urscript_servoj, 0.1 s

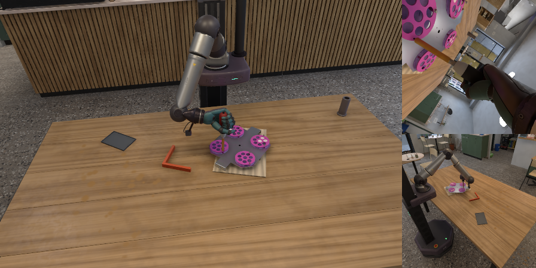R joints 14 58 -17 88 -96 -99 -53, 591 3 185, 75 63 -17, -65 76 -5, 0, tips 36 61 104, 20 35 72, 6 34 71, -9 31 66, -22 30 62. Torso joints 675. Base. Camera 1455 -187 877, -78 5 -62, 10 99 -4
servoj([0.2387, 1.0051, -0.2900, 1.5311, -1.6740, -1.7334, -0.9324])
rq_move(255)
set_thumb([0.036, 0.061, 0.104])
set_index([0.020, 0.035, 0.072])
set_middle([0.006, 0.034, 0.071])
set_ring([-0.009, 0.031, 0.066])
set_little([-0.022, 0.030, 0.062])
set_torso([0.675])
set_base([0.000, 0.000, 0.0000])

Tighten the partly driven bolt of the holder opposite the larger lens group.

servoj([0.2397, 1.0111, -0.2868, 1.5337, -1.6679, -1.7293, -0.9391])
set_thumb([0.034, 0.063, 0.103])
set_index([0.020, 0.047, 0.057])
set_middle([0.006, 0.044, 0.059])
set_ring([-0.009, 0.041, 0.052])
set_little([-0.020, 0.040, 0.048])
